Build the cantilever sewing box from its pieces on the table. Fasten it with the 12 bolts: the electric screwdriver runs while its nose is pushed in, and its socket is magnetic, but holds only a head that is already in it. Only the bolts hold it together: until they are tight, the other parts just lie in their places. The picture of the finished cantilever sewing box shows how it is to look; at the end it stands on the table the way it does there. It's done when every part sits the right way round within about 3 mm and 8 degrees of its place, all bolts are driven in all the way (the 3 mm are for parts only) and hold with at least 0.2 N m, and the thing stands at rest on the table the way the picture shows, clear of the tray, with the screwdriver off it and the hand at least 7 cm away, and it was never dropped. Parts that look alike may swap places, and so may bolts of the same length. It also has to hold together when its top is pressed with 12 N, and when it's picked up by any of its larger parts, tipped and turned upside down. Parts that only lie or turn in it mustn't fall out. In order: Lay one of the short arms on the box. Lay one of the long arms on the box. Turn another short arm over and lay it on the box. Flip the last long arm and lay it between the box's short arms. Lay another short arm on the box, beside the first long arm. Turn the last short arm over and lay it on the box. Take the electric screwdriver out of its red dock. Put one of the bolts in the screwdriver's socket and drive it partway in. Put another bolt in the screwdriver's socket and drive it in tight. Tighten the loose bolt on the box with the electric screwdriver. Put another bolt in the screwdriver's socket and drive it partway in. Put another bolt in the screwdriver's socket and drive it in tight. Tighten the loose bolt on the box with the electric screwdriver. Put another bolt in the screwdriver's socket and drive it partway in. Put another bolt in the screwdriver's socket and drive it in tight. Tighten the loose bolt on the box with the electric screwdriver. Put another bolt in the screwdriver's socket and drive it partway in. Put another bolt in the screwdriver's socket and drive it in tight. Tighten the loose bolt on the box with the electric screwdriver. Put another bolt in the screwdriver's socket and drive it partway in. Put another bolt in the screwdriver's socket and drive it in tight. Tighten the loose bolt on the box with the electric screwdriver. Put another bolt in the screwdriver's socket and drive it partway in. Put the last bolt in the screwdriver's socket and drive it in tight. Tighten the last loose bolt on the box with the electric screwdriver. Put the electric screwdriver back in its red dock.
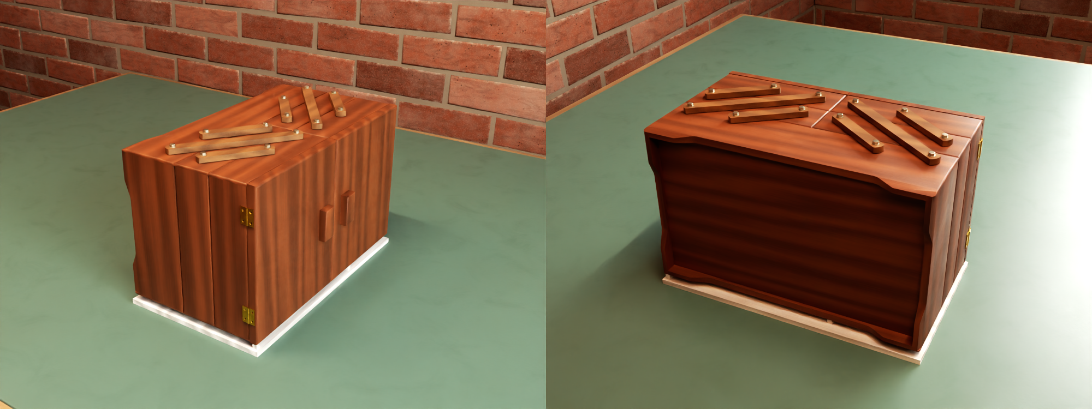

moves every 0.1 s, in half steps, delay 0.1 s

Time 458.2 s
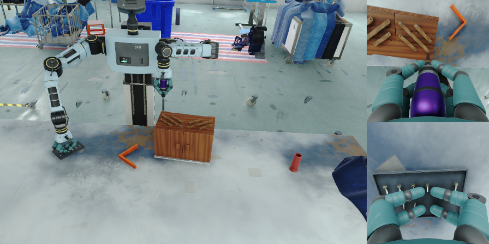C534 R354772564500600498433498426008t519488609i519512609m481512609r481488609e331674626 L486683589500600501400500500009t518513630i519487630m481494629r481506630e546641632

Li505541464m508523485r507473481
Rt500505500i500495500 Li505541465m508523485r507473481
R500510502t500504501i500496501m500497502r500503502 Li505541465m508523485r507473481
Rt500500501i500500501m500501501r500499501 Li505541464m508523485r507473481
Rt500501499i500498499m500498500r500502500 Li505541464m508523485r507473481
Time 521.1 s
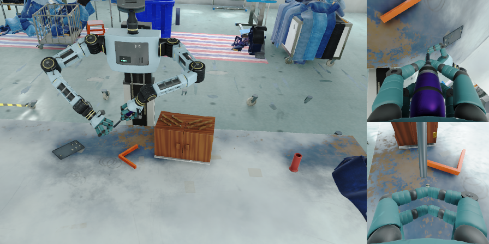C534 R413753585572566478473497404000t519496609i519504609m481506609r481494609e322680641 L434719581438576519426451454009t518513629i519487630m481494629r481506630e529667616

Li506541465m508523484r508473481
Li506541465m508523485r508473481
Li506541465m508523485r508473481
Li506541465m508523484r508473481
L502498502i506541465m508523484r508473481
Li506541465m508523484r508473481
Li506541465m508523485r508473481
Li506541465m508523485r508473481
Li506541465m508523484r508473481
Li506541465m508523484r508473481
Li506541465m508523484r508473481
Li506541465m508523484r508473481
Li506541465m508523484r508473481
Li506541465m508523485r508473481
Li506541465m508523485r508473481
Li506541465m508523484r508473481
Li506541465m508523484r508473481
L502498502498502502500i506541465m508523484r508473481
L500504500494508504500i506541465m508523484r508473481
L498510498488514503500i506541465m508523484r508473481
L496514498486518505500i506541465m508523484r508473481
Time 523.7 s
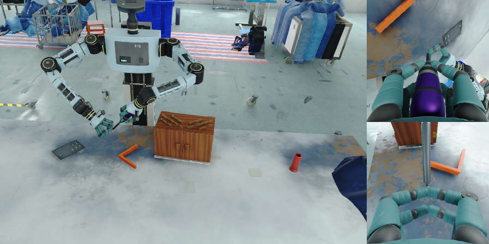C534 R413753585572566478473497404000t519496609i519504609m481506609r481494609e322680641 L433722580438576520423445468009t518513629i519487630m481494629r481506630e527669616

Li506541465m508523484r508473481
Li506541465m508523484r508473481
Li506541465m508523484r508473481
Li506541465m508523484r508473481
Li506541465m508523484r508473481
Li506541465m508523484r508473481
Li506541465m508523484r508473481
Li506541465m508523484r508473481
Li506541465m508523484r508473481
R502498502t500507495i500491493m500491493r500509493 Li506541465m508523484r508473481
R504496500t500508494i500488491m500488491r500512491 Li506541465m508523484r508473481
Li506541465m508523484r508473481
R506498502t500506495i500491493m500491493r500509493 Li506541465m508523484r508473481
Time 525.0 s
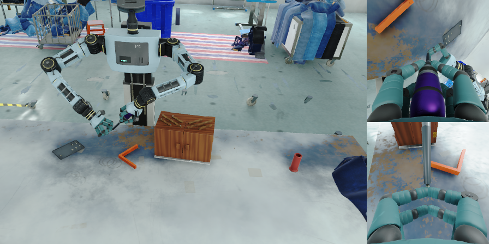C534 R413752585572566478473497404000t519496609i519504609m481505609r481495609e322680641 L433722580438576519423445468009t518513629i519487630m481494629r481506630e527669616

Rt500505496i500493494m500494495r500506495 Li506541465m508523484r508473481
Rt500504497i500494496m500494496r500505496 Li506541465m508523484r508473481
Rt500503498i500496497m500496497r500504497 Li506541465m508523484r508473481
R500496504 Li506541465m508523484r508473481
R500496502 Li506541465m508523484r508473481
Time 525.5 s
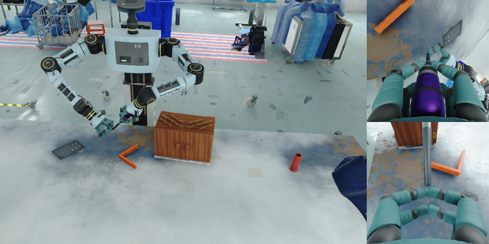C534 R414752585572566478473497404000t519496609i519504609m481506609r481494609e322680641 L433722580438576519423445468009t518513629i519487630m481494629r481506630e527669616

R500496502m500496497 Li506541465m508523484r508473481
R502496500 Li506541465m508523484r508473481
R502498500 Li506541465m508523484r508473481
Li506541465m508523485r508473481
R502500500 Li506541465m508523485r508473481
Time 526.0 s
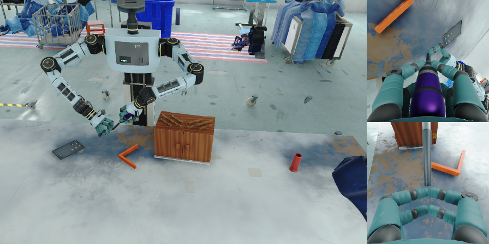C534 R414752585572566478473497404000t519496609i519505609m481506609r481494609e322680641 L433722580438576519423445468009t518513629i519487630m481494629r481506630e527669616

R504500502 Li506541465m508523484r508473481
R504498504 Li506541465m508523484r508473481
Li506541465m508523484r508473481
R502496504 Li506541465m508523484r508473481
Li506541465m508523484r508473481
Li506541465m508523484r508473481
Li506541465m508523484r508473481
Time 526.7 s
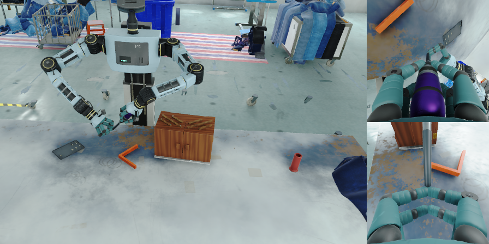C534 R414752585572566478473497404000t519496609i519505609m481506609r481494609e322680641 L433722580438576520423445468009t518513629i519487630m481494629r481506630e527669616

Li506541465m508523484r508473481
Li506541465m508523484r508473481
Li506541465m508523484r508473481
Li506541465m508523484r508473481
Li506541465m508524484r508473481
Ri500495496m500495496 Li506541465m508524484r508473481
Rt500504497i500494496m500494496r500506496 Li506541465m508523484r508473481
Ri500493495 Li506541465m508523484r508473481
Li506541465m508523484r508473481
R500500502i500494496 Li506541465m508524484r508473481
R498502502t500503498i500495497m500496497r500504497 Li506541465m508524484r508473481
R498504502i500496497 Li506541465m508523484r508473481
R496506504t500502498m500497498r500503498 Li506541465m508523484r508473481
R496506504i500497498 Li506541465m508523484r508473481
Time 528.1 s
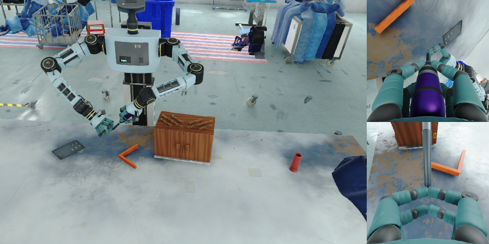C534 R413752585572566478473497404000t519496609i519505609m481506609r481494609e322680641 L433723580438576519423445468009t518513629i519487630m481494629r481506630e527669616

R496504504 Li506541465m508524484r508473481
R498502502 Li506541465m508524484r508473481
Li506541465m508524484r508473481
Li506541465m508523484r508473481
Li506541465m508523484r508473481
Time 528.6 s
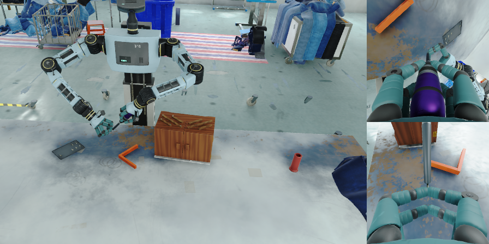C534 R413753585572566478473497404000t519495609i519505609m481506609r481494609e322680642 L433722580438576519423445468009t518513629i519487630m481494629r481506630e527669616

Li506541465m508524484r508473481
Li506541465m508524484r508473481
Li506541465m508524484r508473481
Li506541465m508523484r508473481
Li506541465m508523484r508473481
Li506541465m508524484r508473481
Li506541465m508524484r508473481
Li506541465m508524484r508473481
Li506541465m508523484r508473481
Li506541465m508523484r508473481
Li506541465m508524484r508473481
Li506541465m508524484r508473481
Li506541465m508524484r508473481
Rt500501499i500498499m500498499r500502499 L504494502i506541465m508523484r508473481
R498502504t500500499i500500499m500499500r500501500 L510486501i506541465m508523484r508473481
R496504504t500493500i500507500m500507500r500493500 L518474497i506541465m508524484r508473481
R492506503500500502500m500506500r500494500 L528458496498502498500i506541465m508524484r508473481
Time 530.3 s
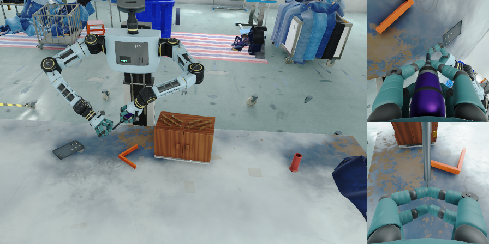C534 R412754585572566478473497404000t519493609i519506609m481508610r481493610e322680642 L434721580438576519423445468009t518513629i519487630m481494629r481506630e528668616

R488506501502502502500t500494500i500507500 L535440495496504494500i506541465m508523484r508473481
R484506499504502504500t500497500m500503500r500497500 L541418495493504489500i506541465m508523484r508473481
R480506496506504506500 L544400498491506483500i506541465m508523484r508473481
R469506491509506513500e499480488 L548388500490506479500i506541465m508524484r508473481
R457508489513508519500 L550384500490508479500i506541465m508524484r508473481
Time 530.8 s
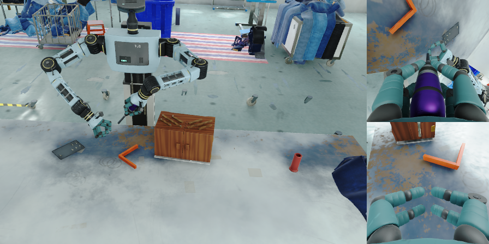C534 R409755584569569479471499404010t519487609i519513609m481513609r481487609e321679642 L443705579445582517418450473009t518513629i519487630m481494629r481506630e533659618

R445508484514510523500 L554390500490508477500i506541465m508523484r508473481
R437510483518512526500 L562398499488510477500i506541465m508523484r508473481
R429510480520514530500 L574408498488510475500i506541465m508523484r508473481
R426510478520516532500 L591420497488510473500i506541465m508523484r508473481e517448519
R424510476519518534500 L605438496490510473500i506541465m508523484r508473481
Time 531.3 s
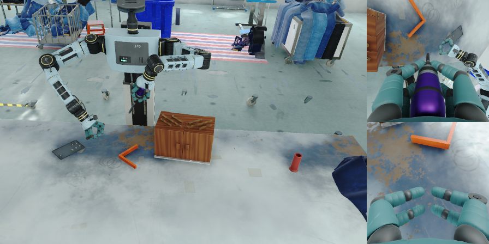C534 R395758580554583483463505407010t519487609i519513609m481513609r481487609e321674640 L457685578460591512409463482009t518513629i519487630m481494629r481506630e536648621

R422512474517518533500e508480479 L613454497490510473500i506541465m508523484r508473481
R422512474517518533500 L619472497490510475500i506541465m508523484r508473481
R422510472517518533500 L621486496490510475500i506541465m508523484r508473481
R422512474517520535500 L625494494492510475500i506541465m508523485r508473481
R424512476515520535500 L625496492492510475500i506541465m508523485r508473481
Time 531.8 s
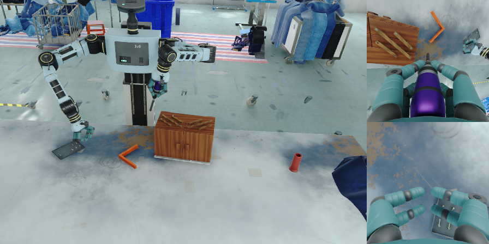C534 R378761575531595489449507414010t519487609i519513609m481513609r481487609e322670636 L482679576478597507403478491009t518513629i519487630m481494629r481506630e543644628

R428514478513520533500 L627496492492508475500i506541465m508523484r508473481
R431512478511518533500 L625498492492508477500i506541465m508523484r508473481
R439512479510516529500 L617500495494508477500i506541465m508523484r508473481
R445510482508514527500 L600504498494508479500i506541465m508523485r508473481
R453508484506512523500 L570516500495506482500i506541465m508523485r508473481e515500519
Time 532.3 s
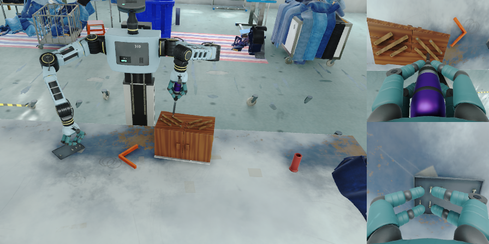C534 R363765570509600496438502422010t519487609i519513609m481513609r481487609e326670631 L507680574493600503400493498009t518513629i519488630m481494629r481506630e550645635

R461506489505510518500 L538524501497506486500i506541465m508523485r508473481
R472504494503508512500 L516520501i506541465m508523484r508473481
R486502499502504506500 L504510502498502494500i506540465m508523484r508473481
L500500502498500498500i506540465m508523485r508473481
Li506541465m508523485r508473481
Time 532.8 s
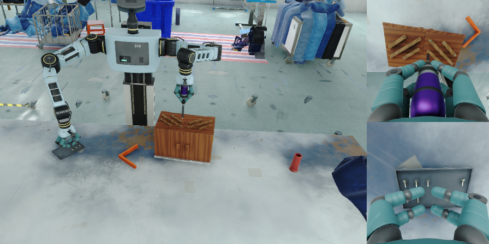C534 R357766568500600498434498425010t519487609i519513609m481513609r481487609e328670629 L512683574500600502400500500009t518513629i519487630m481494629r481506630e551645637

Li506541465m508523485r508473481
Li506540465m508523485r508473481
Li506540465m508523485r508473481
Li506540465m508523484r508473481
Li506541465m508523484r508473481
Li506541465m508523485r508473481
Li506540465m508523485r508473481
Li506540465m508523485r508473481
Li506540465m508523485r508473481
Li506541465m508523484r508473481
Li506541465m508523484r508473481
Li506540465m508523485r508473481
